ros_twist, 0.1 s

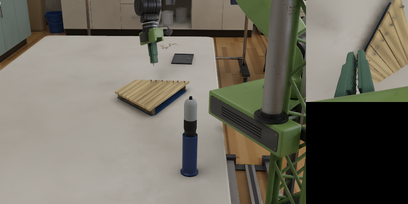R 644 167 838, -39 9 -92, -92 -13 38, 6. Base. Camera -818 944 1381, 81 -43 -39, -47 -88 -2

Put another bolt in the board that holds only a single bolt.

twist: {linear: {x: -0.046, y: 0.071, z: -0.008}, angular: {x: 0.34, y: -0.31, z: 0.51}}
gripper: {position: 0.000}
cmd_vel: {linear: {x: 0.000, y: 0.000}, angular: {z: 0.00}}
